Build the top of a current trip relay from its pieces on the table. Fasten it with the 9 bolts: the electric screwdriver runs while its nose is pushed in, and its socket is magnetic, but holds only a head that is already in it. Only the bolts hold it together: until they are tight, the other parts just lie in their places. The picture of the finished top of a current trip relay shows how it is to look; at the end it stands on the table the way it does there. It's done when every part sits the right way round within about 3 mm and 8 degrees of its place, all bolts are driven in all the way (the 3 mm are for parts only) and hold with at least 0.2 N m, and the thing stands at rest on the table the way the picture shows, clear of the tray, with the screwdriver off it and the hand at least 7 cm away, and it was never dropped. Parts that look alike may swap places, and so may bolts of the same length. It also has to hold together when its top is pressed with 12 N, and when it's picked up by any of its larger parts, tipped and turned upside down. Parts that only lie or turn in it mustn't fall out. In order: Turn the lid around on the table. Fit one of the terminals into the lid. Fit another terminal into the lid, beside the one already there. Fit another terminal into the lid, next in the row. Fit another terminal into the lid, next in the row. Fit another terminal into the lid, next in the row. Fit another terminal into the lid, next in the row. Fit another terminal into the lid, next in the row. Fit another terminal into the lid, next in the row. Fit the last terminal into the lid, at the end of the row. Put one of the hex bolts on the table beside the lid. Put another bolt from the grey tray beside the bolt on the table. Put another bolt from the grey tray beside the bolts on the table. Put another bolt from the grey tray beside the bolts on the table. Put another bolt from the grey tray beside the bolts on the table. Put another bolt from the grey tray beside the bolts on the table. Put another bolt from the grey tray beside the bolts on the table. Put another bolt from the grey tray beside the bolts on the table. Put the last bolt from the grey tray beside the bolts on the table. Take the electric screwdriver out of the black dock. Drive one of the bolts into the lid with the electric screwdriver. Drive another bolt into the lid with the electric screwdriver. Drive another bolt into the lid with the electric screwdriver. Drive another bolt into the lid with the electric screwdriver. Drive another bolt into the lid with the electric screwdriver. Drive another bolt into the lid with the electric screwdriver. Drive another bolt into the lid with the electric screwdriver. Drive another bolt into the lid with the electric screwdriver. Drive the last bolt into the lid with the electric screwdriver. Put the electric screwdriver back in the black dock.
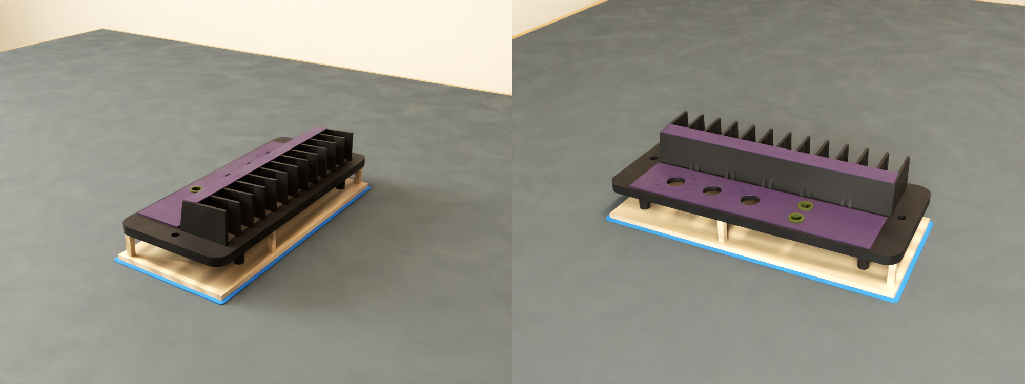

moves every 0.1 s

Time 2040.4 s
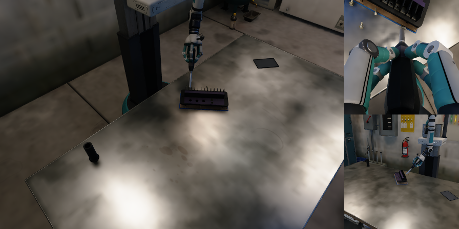C549 R528705531493575434413528541026t500480644i520494645m513517645r487518645l479494645e536557571

R490500491t499520488
R491500490t499520488
R491500489t499520487
R494501490t499520487
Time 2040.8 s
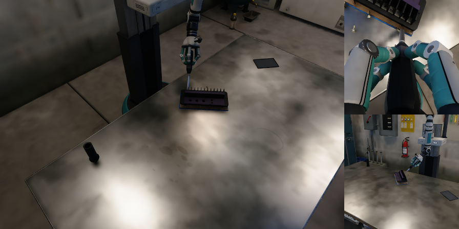C549 R524706526493575434413528541026t500480644i520494645m513517645r487518645l479494645e534557565

R496503491t499520488
R498503492t499520488
R498503494t499520488
R499503497t499520488
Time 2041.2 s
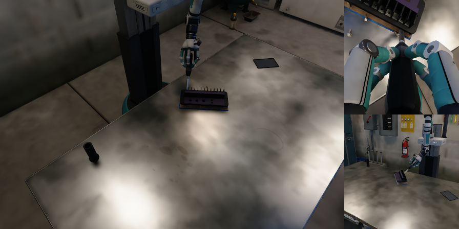C549 R523707523493575434413528541026t500480644i520494645m513517645r487518645l479494645e533559561

R499503499t499520488
R499501501t499520488
R499500503t499520488
R499500504t499520488
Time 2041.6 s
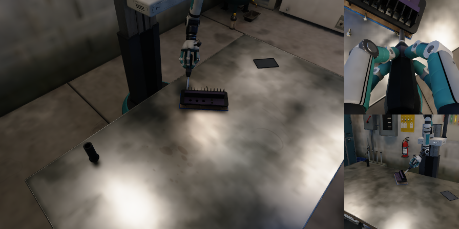C549 R523709523493575434413528541026t500480644i520494645m513517645r487518645l479494645e534561561

R499500504t499520487
R500500504t499520487
R500500504
R500499503t499520488
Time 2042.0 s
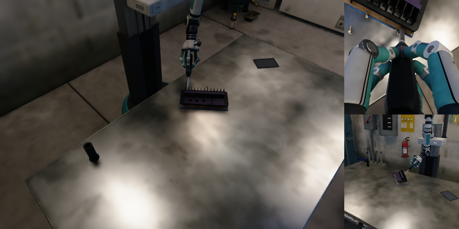C549 R524710525493574434413528541026t500480644i520494645m513517645r487518645l479494645e535562562

R500499503t499520488
R500499503t499520488
R500499504t499520488
R500499503t499520488
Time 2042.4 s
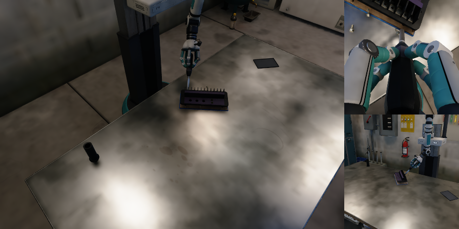C549 R524710526493574434413529541026t500480644i520494645m513517645r487518645l479494645e536562564

R500499503t499520488
R500499503t499520488
R500498504t499520488
R500498504t499520488
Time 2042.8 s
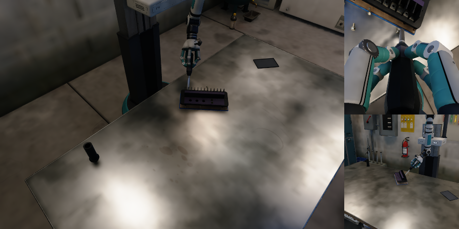C549 R525710527493575434413528541026t500480644i520494645m513517645r487518645l479494645e537562565

R500499503t499520488
R501499503t499520488
R502499503t499520488
R502499503t499520488
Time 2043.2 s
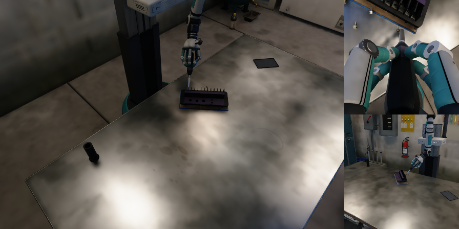C549 R526710529493574434413529541026t500480644i520494645m513517645r487518645l479494645e538562567

R502499502t499520488
R501499502t499520488
R501498501t499520488
R500498501t499520488
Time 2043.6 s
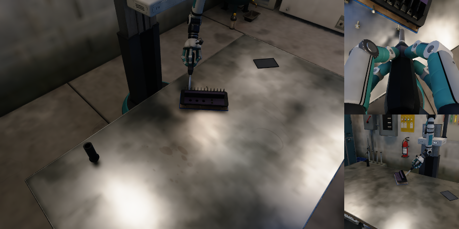C549 R527710529493575434413528541026t500480644i520494645m513517645r487518645l479494645e538562568

R501498501t499520488
R501499501t499520488
R501499501t499520488
Rt499520488
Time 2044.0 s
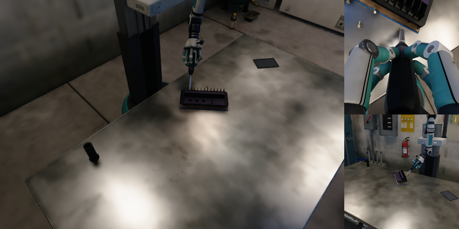C549 R528710530493575434413528541026t500480644i520494645m513517645r487518645l479494645e539562568

Rt499520488
Rt499520488
R497497500t499520488
R496494500t499520488
R496491500t499520488
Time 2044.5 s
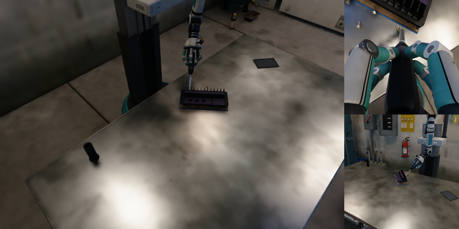C549 R527709530493575434413529541026t500480644i520494645m513517645r487518645l479494645e538561568

R497490500t499520488
R498491500t499520488
Rt499520488
R499497500t499520488
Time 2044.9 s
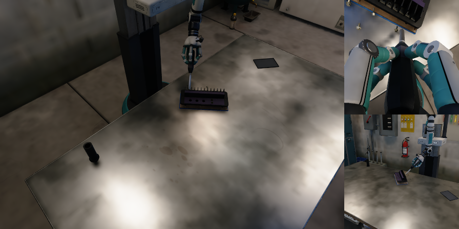C549 R527707530493575434413528541026t500480644i520494645m513517645r487518645l479494645e536558569

Rt499520488
Rt499520488
Rt499520488
Rt499520488
R500501504498499501500t499520488
R502504511495498502500t499520488
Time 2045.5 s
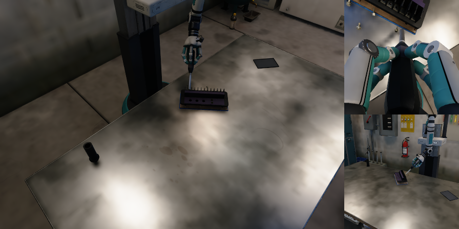C549 R527707530493573432413528539026t500480644i520494645m513517645r487518645l479494645e537559570

R506511520490496505500t499520488
R510519529485494507500t499520488
R509521531485493507500t499520488
R505515525488494506500t499520488
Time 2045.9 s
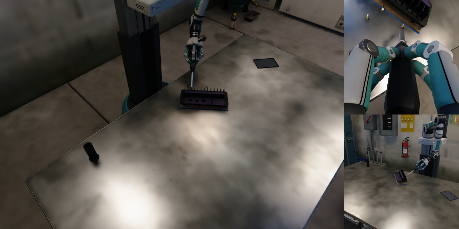C549 R531714542494558419407527526026t500480644i520494645m513517645r487518645l479494645e550576589

R502508514492497504500t499520488
R500503505t499520488
R499500501t499520488
Rt499520488
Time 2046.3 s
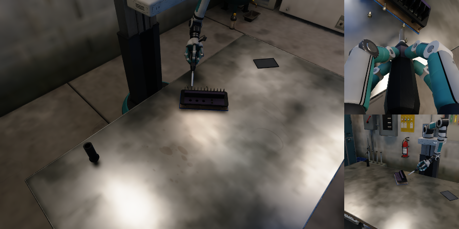C549 R531716544494553416406526524026t500480644i520494645m513517645r487518645l479494645e553582596

Rt499520488
Rt499520488
Rt499520488
Rt499520488
Rt499520488
Rt499520488
Rt499520488
Rt499520488
Rt499520488
Rt499520488
Rt499520488
Rt499520488l529505482
Rt499520488
Rt499520488
Rt499520488
Rt499520488
Rt499520488
Rt499520488
Rt499520488
Rt499520488
Rt499520488l528506482
Rt499520488
Rt499520488
Rt499520488
Rt499520488
Rt499520488
Rt499520488m475468465
Rt499520488
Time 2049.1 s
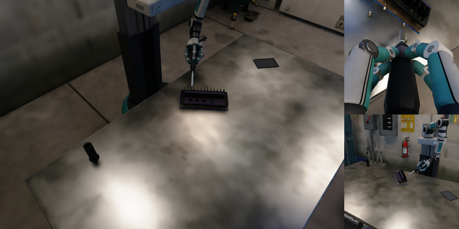C549 R531716544494554416406526524026t500480644i520494645m512518645r487518645l479494645e553582597

Rt499520488
Rt499520488
Rt499520488
Rt499520488
Rt499520488
Rt499520488
Rt499520488
Rt499520488m476467465
Rt499520488
Rt499520488i467522468
Rt499520488
hold
R499499500499499500500
R497505502495499500500
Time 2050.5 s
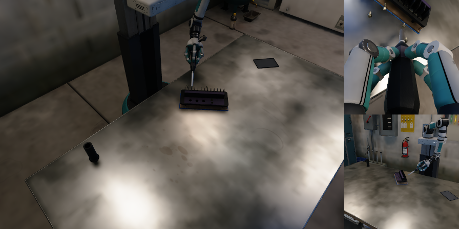C549 R531716544494553416406526523026t500480644i520494645m512517645r487518645l479494645e553582597

R495513503491498500500
R494521504486497501500t499520488
R493526503483496501500t499520488
R493522500486497501500t499520488
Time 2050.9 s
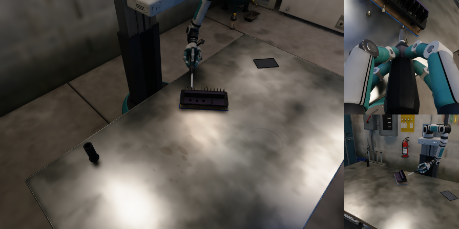C549 R530724545497537407405529514026t500480644i520494645m512517645r487518645l479494645e556602606

R494514497491498500500t499520488
R497505496t499520488
R498501496t499520488
hold
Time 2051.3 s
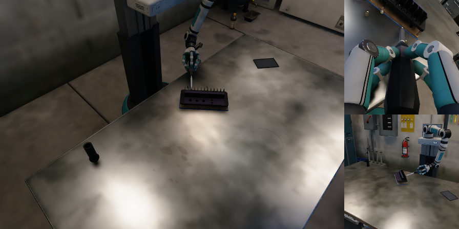C549 R529728543499529404405530510026t500480644i520494645m512517645r487518645l479494645e556611606

Rt499520487
Rt499520487
hold
Rt499520488
Rt499520488
Rt499520488
Rt499520488
Rt499520488
Rt499520488
Rt499520488
Rt499520488
Rt499520488
Rt499520488
Rt499520488
Rt499520488
Rt499520488
Rt499520488
Rt499520488
Rt499520488
Rt499520488
Rt499520488l528507482
Rt499520488
Rt499520488
Rt499520488
R499499499t499520488
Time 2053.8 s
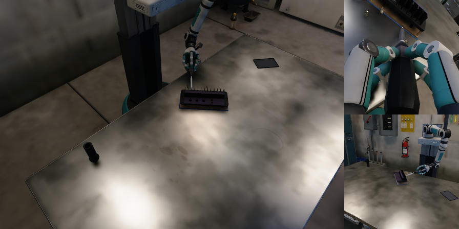C549 R528728543499529404405530510026t500480644i520494644m512517645r487518645l479494645e556611606

R499499498500501500500t499520488
R499499497l529506481
R499499496
R499499495t499520488
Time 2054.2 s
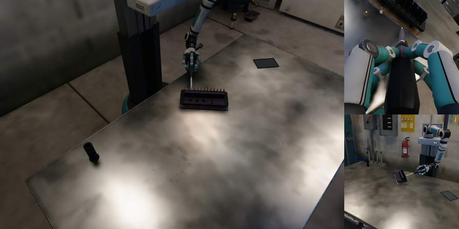C549 R529728542498529404405529511026t500480644i520494644m512517645r487518645l479494645e556611604

R499499495t499520488
R499499496t499520488
R499499497t499520488
hold
